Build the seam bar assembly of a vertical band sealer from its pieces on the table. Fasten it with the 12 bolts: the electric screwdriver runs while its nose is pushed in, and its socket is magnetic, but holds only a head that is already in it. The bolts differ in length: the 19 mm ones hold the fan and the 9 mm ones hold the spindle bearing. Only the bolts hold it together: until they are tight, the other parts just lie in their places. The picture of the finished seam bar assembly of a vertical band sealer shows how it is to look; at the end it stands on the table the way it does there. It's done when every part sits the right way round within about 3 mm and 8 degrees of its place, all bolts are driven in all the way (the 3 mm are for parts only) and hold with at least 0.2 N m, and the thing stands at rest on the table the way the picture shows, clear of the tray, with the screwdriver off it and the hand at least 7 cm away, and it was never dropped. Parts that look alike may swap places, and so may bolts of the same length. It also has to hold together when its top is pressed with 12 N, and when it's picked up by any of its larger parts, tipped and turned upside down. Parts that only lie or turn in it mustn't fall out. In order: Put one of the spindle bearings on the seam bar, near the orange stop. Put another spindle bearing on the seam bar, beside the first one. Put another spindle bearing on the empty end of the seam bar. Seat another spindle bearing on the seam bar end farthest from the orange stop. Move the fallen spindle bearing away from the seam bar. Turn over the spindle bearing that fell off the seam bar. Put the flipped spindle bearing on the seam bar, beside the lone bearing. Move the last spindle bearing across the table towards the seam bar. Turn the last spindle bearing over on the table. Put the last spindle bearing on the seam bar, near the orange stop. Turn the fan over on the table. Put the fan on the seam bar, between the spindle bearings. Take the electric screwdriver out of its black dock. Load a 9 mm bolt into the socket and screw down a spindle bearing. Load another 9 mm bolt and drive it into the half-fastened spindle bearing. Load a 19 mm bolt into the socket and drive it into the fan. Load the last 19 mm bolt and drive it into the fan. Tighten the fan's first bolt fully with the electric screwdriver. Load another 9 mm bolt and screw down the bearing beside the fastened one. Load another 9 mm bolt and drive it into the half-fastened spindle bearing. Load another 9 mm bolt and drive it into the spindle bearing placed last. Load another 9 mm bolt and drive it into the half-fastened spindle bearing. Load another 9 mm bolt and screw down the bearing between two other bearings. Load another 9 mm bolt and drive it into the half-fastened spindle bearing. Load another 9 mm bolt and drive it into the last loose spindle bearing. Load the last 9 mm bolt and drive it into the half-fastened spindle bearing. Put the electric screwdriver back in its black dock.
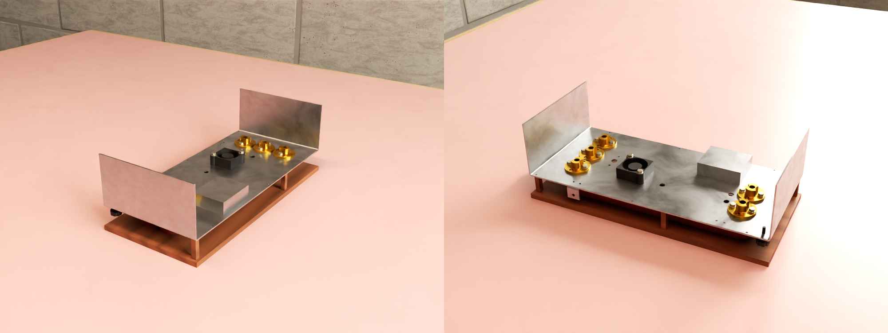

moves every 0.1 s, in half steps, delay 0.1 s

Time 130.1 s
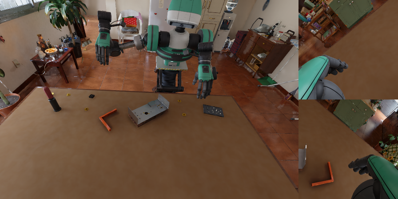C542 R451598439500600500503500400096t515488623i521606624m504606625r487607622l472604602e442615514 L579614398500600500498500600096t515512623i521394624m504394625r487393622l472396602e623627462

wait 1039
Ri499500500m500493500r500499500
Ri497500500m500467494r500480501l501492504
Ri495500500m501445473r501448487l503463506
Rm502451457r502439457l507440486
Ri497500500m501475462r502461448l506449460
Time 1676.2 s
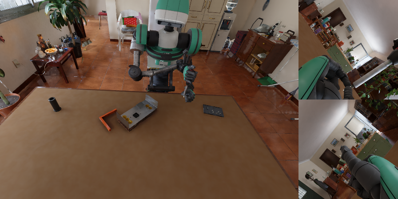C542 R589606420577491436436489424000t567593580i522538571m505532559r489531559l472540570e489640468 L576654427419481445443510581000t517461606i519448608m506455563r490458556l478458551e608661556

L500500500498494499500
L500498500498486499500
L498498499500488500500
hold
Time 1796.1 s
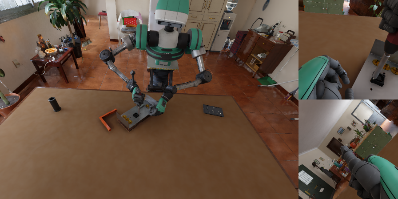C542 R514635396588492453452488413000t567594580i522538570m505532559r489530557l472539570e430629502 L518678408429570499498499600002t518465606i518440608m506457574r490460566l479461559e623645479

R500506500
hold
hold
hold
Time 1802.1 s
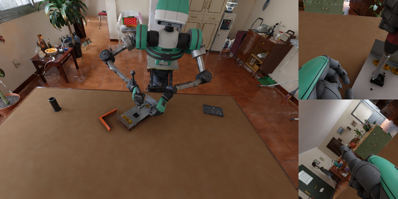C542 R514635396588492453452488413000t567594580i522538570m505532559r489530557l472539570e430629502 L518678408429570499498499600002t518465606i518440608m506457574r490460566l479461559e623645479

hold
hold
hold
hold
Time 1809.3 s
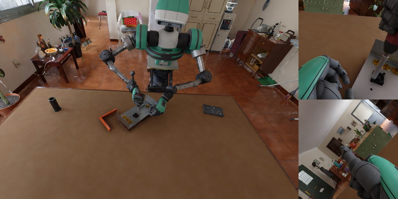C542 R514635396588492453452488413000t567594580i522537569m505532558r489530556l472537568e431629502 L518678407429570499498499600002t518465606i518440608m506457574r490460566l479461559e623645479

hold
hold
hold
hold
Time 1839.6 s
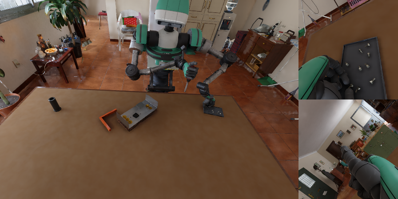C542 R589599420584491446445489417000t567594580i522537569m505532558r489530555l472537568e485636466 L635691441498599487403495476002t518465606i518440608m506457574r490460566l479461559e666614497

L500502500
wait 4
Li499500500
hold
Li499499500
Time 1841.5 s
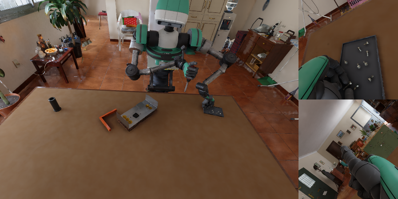C542 R589599420584491446445489417000t567594580i522537569m505532558r489530555l472537568e485636466 L633691440498599487403495476002t518465607i518440607m506456574r490460566l479461559e665614496

Li500504501
Lt500498500i500505500
hold
Lt499497500i500504500
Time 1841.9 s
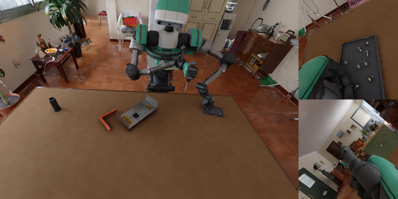C542 R589599420584491446445489417000t567594580i522537569m505532558r489530555l472537568e485636466 L633691440498599487403495476000t518461606i519446607m506456574r490460566l479461559e665614496

Lt500501499i500500501
Lt500499499i500501499m500500498r500500499l500500499
Lm500500497r500500497l500500498
Lt500498499i500502499m500500497l500500497
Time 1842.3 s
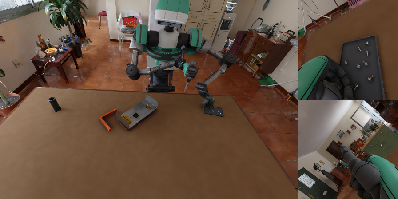C542 R589599420584491446445489417000t567594580i522537569m505532558r489530555l472537568e485636466 L633691440498599487403495476000t518461606i519447608m506457574r490460566l479461559e665614496

Lm500500497r500500497
L498502499m500500497r500499498l500499498
Lr500499498
hold
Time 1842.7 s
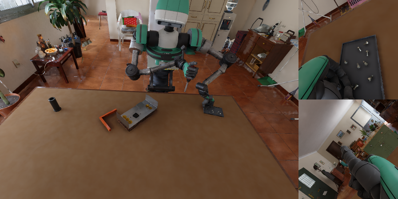C542 R589599420584491446445489417000t567594580i522537569m505532558r489530555l472537568e485636466 L633691440498599487403495476000t518461606i519447607m507456569r490460562l479461556e665614496

L500500500
L500496500t500499500
L500492500i500501500m500500501
L499486502r500500501l500500501
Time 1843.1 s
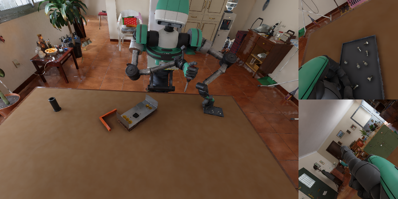C542 R589599420584491446445489417000t567594580i522537569m505532558r489530555l472537568e485636466 L633691440498599487403495476000t518461606i519447607m507456568r490459561l479460555e665614496

L499484502
L499482502m500500501
L500484500
L500490500
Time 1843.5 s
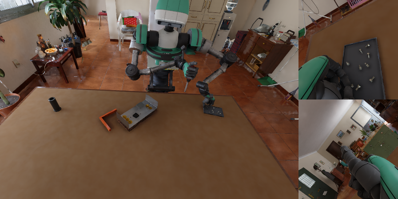C542 R589599420584491446445489417000t567594580i522537569m505532558r489530555l472537568e485636466 L633688440498599487403495476000t518461606i519447608m507457570r490459562l478460556e665614497

L500496500r500500501
hold
Lm500500501
hold
Ll501501501
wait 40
Le499518509
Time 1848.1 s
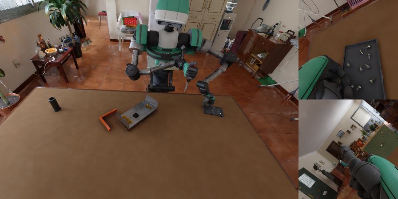C542 R589599420584491446445489417000t567594580i522537569m505532558r489530555l472537568e485636466 L633687440498599487403495476000t518461606i519447608m507457571r490459563l479461557e666613497

Le498532518
Le497538519
Le495536518
Le492538519
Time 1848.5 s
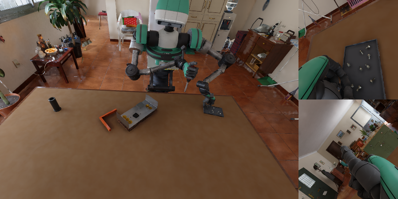C542 R589599420584491446445489417000t567594580i522537569m505532558r489530555l472537568e485636466 L633687440498599487403495476000t518461606i519447608m507457571r490459563l479461557e665618499

Le491538521
Le488540521
Le487542520
Le484544521
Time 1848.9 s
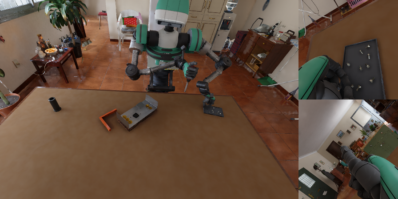C542 R589599420584491446445489417000t567594580i522537569m505532558r489530555l472537568e485636466 L633687440498599487403495476000t518461606i519447608m507457571r490459563l479461557e663626503

L497494501499502502500
R499498502502502501500 L496480499499504504500
R499496502500504500500 L494470498499510512500
R500498500499506502500 L488474497502518523500
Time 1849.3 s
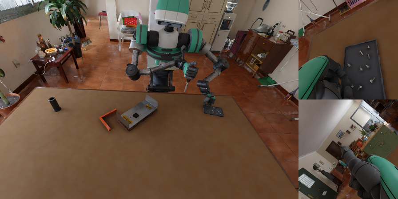C542 R589599420583492445445490417000t567594580i522537569m505532558r489530555l472537568e485636465 L633685440495599487403492478000t518461606i519447608m507457571r490459563l479461557e662630506

R498498499 L485480497503524528500
R498498499502504501500 L482484498503526531500
R498496499502504501500 L482484498501526532500
R500498500500504500500 L482484498501526532500
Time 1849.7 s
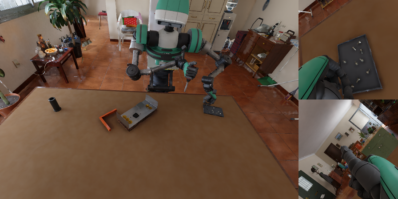C542 R588599420581492443442490419000t567594580i522537569m505532558r489530555l472537568e486637466 L629681439474596491404474493000t518461606i519447608m507457571r490459563l479461557e666625509

R498498499500504500500 L483484496501528532500
R498500499502504501500 L483484496501528532500e514472522
R498498499502504501500 L483484493498526532500
R498498499499504502500 L482486495495524533500
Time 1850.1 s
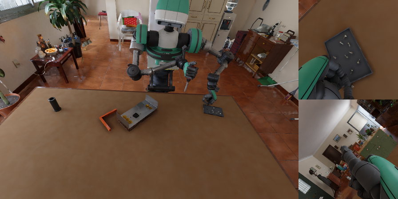C542 R588599419580492440440490421000t567594580i522537569m505532558r489530555l472537568e487637466 L624678439453588498412453511000t518460606i519447608m507457571r490459563l479461557e670618514

R498500499499506502500 L482486495492524533500
L481486497490524534500
R500498500502504501500 L480486494490522534500
R498496499502504501500 L479488496491522532500
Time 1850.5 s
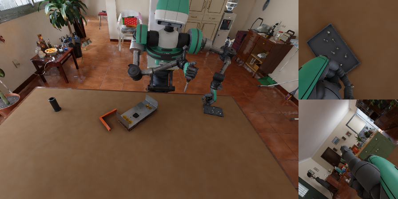C542 R588599419578492438438489423000t567594580i522537569m505532558r489530555l472537568e488637466 L620675438434575503428436528000t518460606i519447608m507457571r490459563l479461557e672611518

R498496499500504500500 L479488496488522533500
R497498501500504500500 L477486495485520533500
R499500502500504500500 L476488493483518532500
R500500500502504501500 L473488494481516533500
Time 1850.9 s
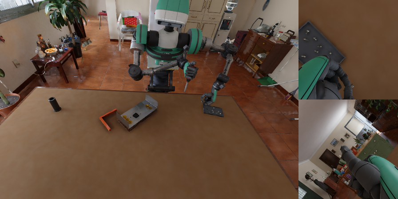C542 R588599418576491436436489424000t567594580i522537569m505532558r489530555l472537568e490637466 L615672437421561507446426541000t518460606i519447608m507457571r490459563l479461557e674606521

R501498498502504501500 L473490497479514532500
R498498499500504500500 L473490497477514531500
R498498499500504500500 L471490497476512532500
R498498499500504500500 L470488495475510531500
